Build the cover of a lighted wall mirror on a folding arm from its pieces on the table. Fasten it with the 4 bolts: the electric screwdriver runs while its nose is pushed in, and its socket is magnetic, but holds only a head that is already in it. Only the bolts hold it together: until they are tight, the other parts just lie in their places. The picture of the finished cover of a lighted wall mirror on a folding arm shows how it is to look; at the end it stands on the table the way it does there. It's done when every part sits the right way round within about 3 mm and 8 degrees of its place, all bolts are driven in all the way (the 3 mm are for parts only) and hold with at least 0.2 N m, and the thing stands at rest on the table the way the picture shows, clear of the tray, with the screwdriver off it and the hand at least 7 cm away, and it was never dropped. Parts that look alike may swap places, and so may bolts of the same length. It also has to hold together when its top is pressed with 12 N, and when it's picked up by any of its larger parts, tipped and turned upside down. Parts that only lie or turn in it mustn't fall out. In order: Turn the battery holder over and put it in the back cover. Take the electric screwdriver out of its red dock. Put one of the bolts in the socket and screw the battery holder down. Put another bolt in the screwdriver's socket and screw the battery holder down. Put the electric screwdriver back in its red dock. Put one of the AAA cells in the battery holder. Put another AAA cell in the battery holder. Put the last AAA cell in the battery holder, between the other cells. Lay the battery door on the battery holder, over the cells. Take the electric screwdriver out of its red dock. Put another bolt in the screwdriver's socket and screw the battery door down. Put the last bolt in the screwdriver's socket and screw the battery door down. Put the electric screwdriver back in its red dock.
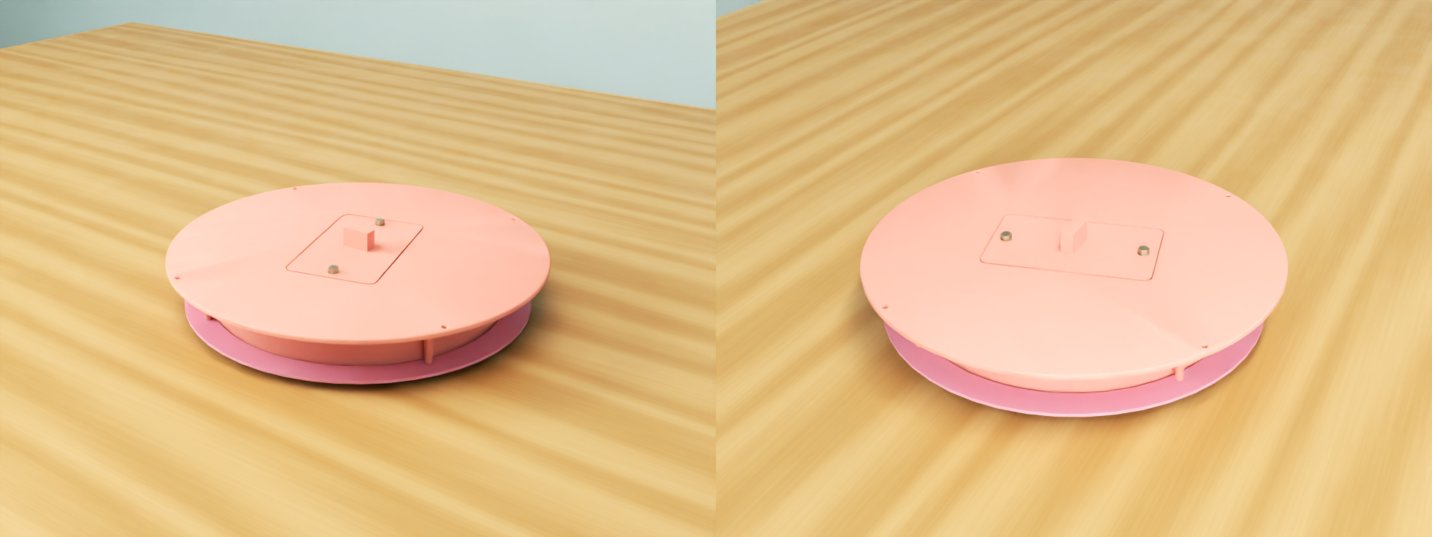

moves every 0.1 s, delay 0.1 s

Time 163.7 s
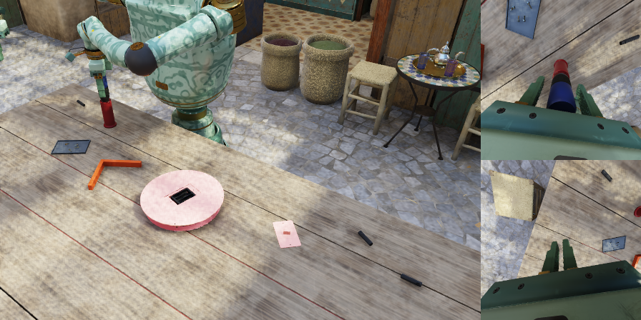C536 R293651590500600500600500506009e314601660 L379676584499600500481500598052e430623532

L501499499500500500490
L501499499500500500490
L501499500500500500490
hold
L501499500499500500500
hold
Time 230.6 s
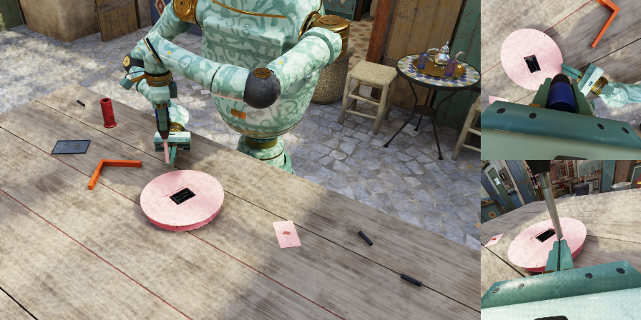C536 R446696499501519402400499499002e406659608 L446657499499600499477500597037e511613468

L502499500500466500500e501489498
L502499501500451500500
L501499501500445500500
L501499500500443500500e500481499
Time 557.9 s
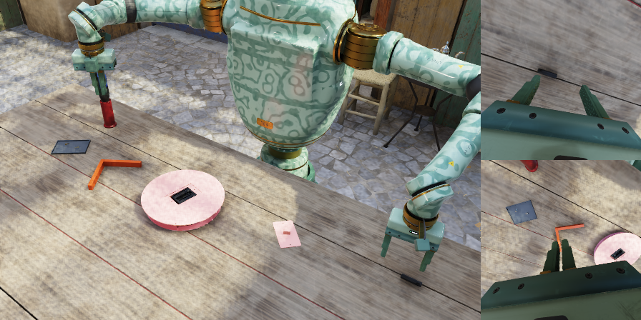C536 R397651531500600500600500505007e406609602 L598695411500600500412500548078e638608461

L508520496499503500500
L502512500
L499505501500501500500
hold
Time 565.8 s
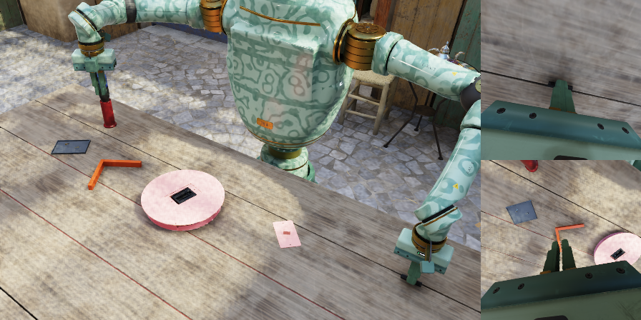C536 R396651531500600500600500505007e406609602 L603707407501600500416501555000e634610457

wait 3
L501501501
L502501503
L504501505
L504501506
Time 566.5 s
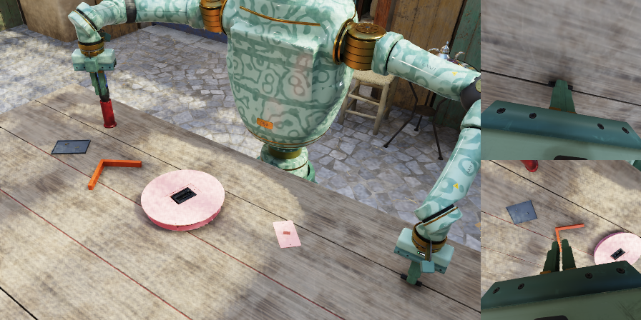C536 R396651531500600500600500505007e406609602 L604707408501600500416501555000e635610457

L505501506
L505501506
L504501506
L504501506
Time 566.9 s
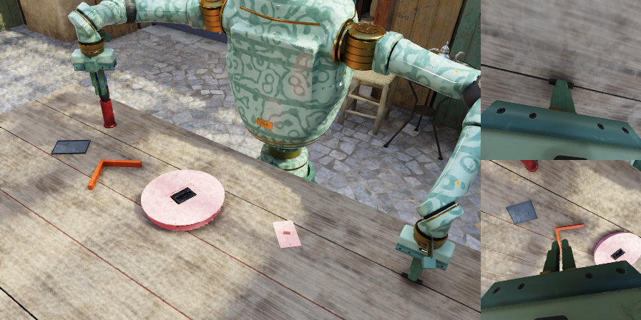C536 R396651531500600500600500505007e406609602 L605707410501600500416501555000e637609459

L504501507
L503501506
L502501504
L500501502500500500514
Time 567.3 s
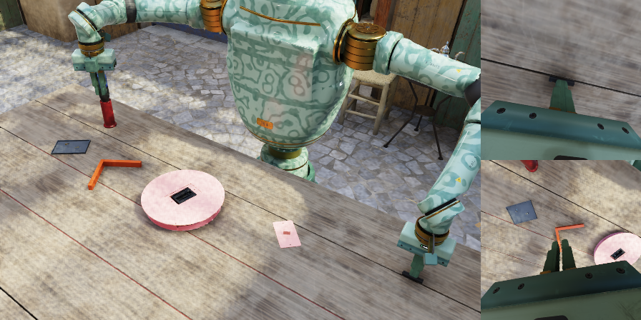C536 R397651531500600500600500505007e406609602 L607707412501600499416501555000e638609461

L500499501500500500507
L500496501501500500540
L499494498500500500540
L497493496500500500540
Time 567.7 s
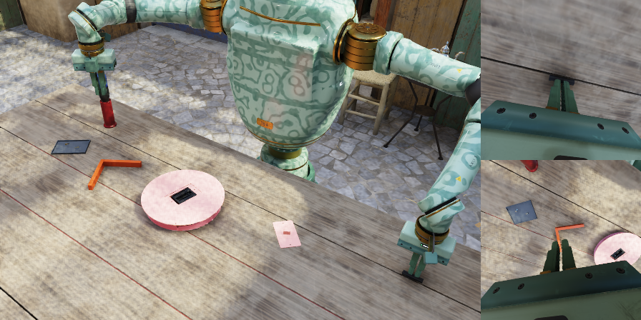C536 R397651531500600500600500505007e406609602 L607707413501600500416501555018e639609461

L498495497500500500530
hold
L500499500
hold
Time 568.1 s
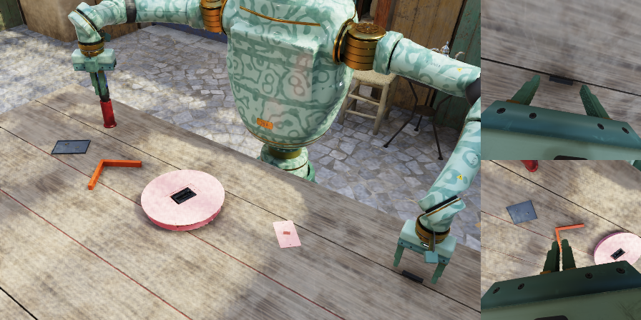C536 R396651531500600500600500505007e406609602 L606705412501600500416501555078e639609461

hold
hold
L500500500
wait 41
L500500500502500498496
L500501500507500495500
L500502499514500491491
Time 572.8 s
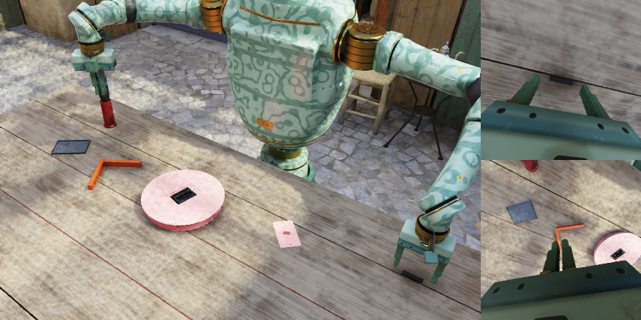C536 R397651531500600500600500505007e406609602 L606705412503600502416501555074e636609459

L499502498520500487500
L498502497523500485495
L498502498521500485500
L499503500515500490500
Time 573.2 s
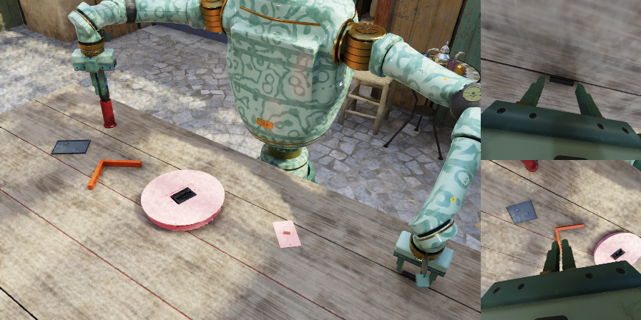C536 R396651531500600500600500505007e406609602 L606706411518594527416501555060e623612448

L501505502507500495500
L502505503
hold
hold
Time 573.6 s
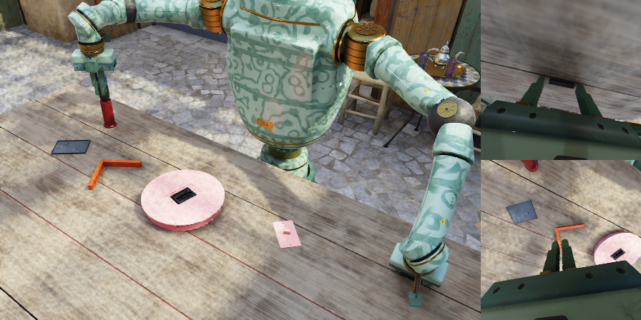C536 R397651531500600500600500505007e406609602 L606708411527588540416501555060e612616443

hold
hold
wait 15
L500500500500500500460
L500500500500500500460
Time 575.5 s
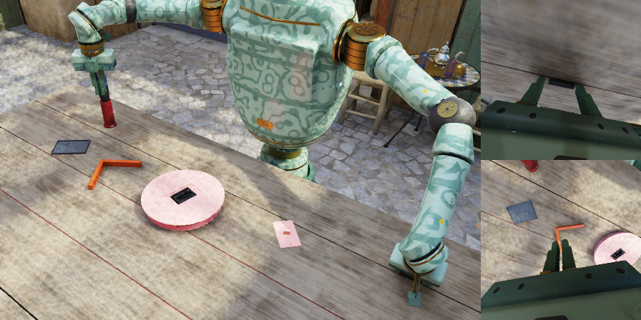C536 R396651531500600500600500505007e406609602 L606708411527588540416501555060e613616443

L500500500500500500460
L501500500500500500490
L501500501500500500490
L501500501500500500490
L500500500
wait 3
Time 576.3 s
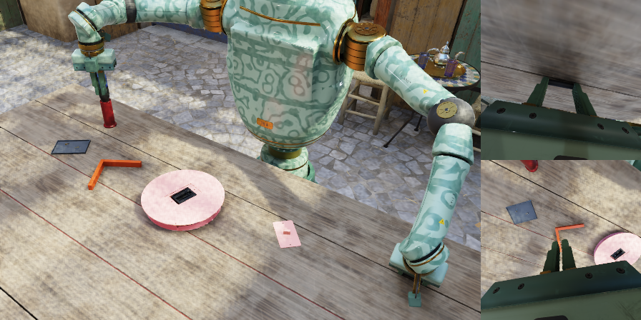C536 R396651531500600500600500505007e406609602 L606708411527588540416501555047e612617443

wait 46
L500499500
L500493500
L500485501500501501500
L496473503500505503500
L489464506500510505500
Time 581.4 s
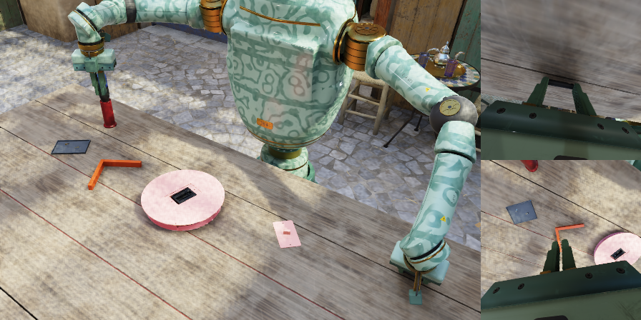C536 R396651531500600500600500505007e406609602 L605705411527588539417501555047e614615444

L476468512501514507500
L464478517501516509500
L455489521501516509500
L452497523501515508500
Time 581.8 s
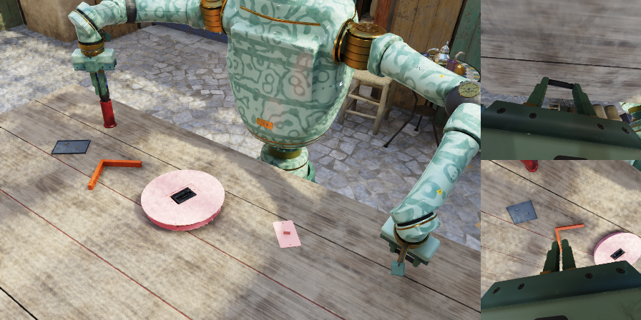C536 R397651531500600500600500505007e406609602 L596692415525591534429493570047e621608447

L451500524501515508500
L452501524501515508500
L452500523500515508500
L452499522500515507500
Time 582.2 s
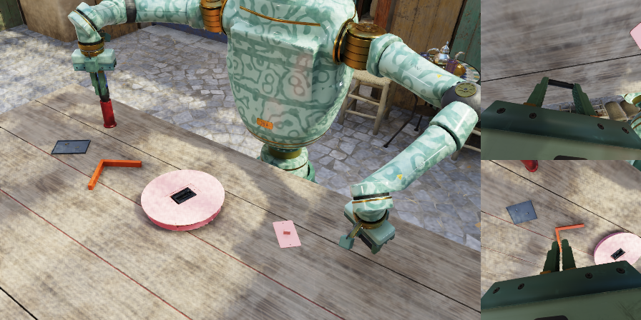C536 R396651531500600500600500505007e406609602 L572692426521594528451485586047e615609444

L451499522500515507500e474500489
L452499521500515507500
L453499521499515507500
L454499522499516506500
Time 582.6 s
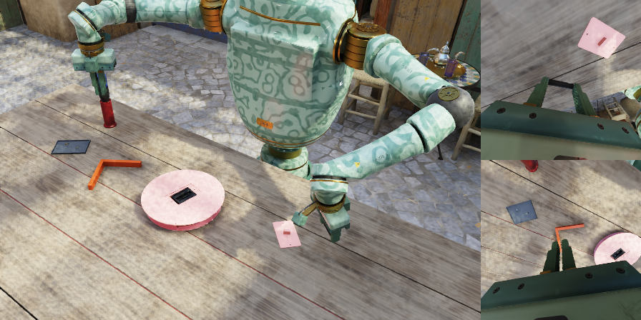C536 R396651531500600500600500505007e406609602 L554691434518595524470482594047e607609440

L453499522499516506500
L453500522499515506500
L452500522499515507500
L453500522498516507500
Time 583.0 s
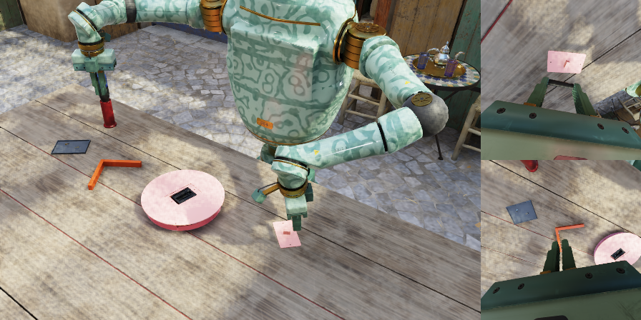C536 R396651531500600500600500505007e406609602 L533691443515597518495482598047e592611436

L453500521498516506500
L452500521498515505500e457503502
L452499521498515505500
L453499521498516505500
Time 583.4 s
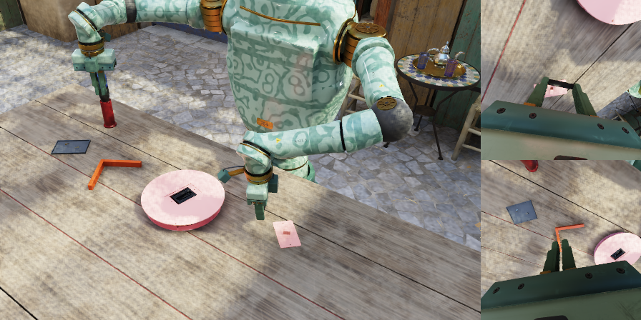C536 R396651531500600500600500505007e406609602 L509692453510599512522486596047e569613437

L454500521498516505500
L453501522497516505500
L453500522497516504500
L452499521497516504500
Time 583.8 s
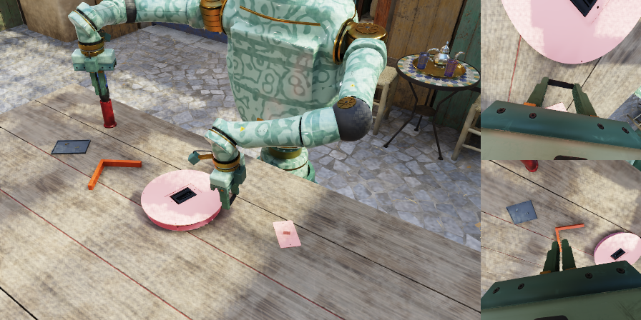C536 R396651531500600500600500505007e406609602 L491692461507599507543490590047e555616441

L453500521497516504500
L454501520497516505500
L457502518497515505500
L463504516497513504500
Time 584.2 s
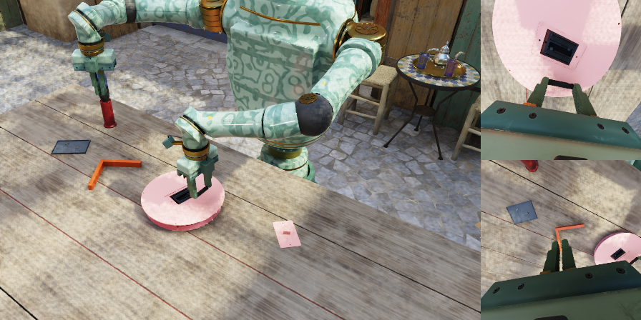C536 R396651531500600500600500505007e406609602 L471692470503600502564496577047e537619450

L478509510498509503500
L492513503
L499509499499501501500
hold
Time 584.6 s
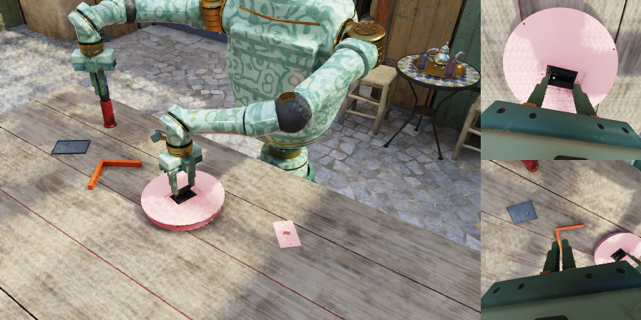C536 R396651531500600500600500505007e406609602 L460696475500600499574501568047e529623458

hold
hold
hold
hold
hold
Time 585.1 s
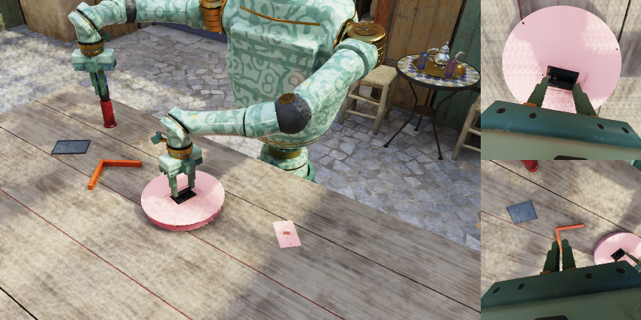C536 R396651531500600500600500505007e406609602 L460696475499600499574501567047e528623458

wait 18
L501501501502500498500
L501502503503500497500
L501504504504501496500
L501504504505501495500
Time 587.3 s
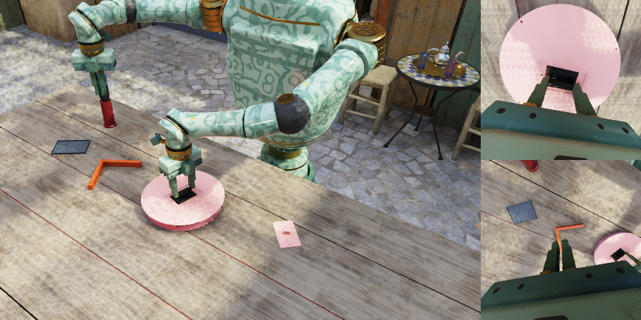C536 R396651531500600500600500505007e406609602 L460697475502600501574498567047e528624459

L501504503504500496500
L500505502
L500504501
L499502499
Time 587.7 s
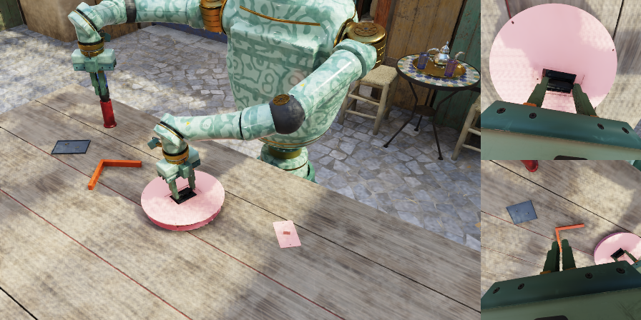C536 R396651531500600500600500505007e406609602 L460699476507600506574490566047e526626462

L498500499499500500500
L498500499498500501500
L499501500497500504500
L501502500496500506500
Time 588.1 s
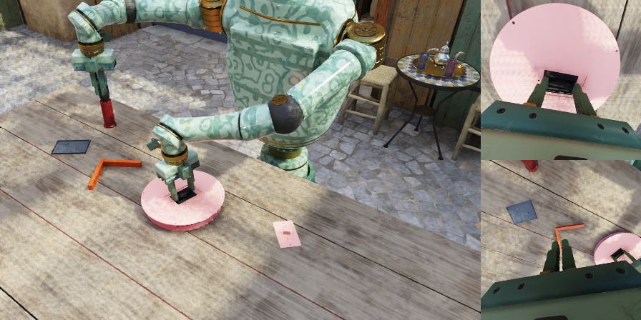C536 R396651531500600500600500505007e406609602 L459700476506600504574493567047e526626462

L501503501496500505500
L500502502
L500502502499500501500
L499502502
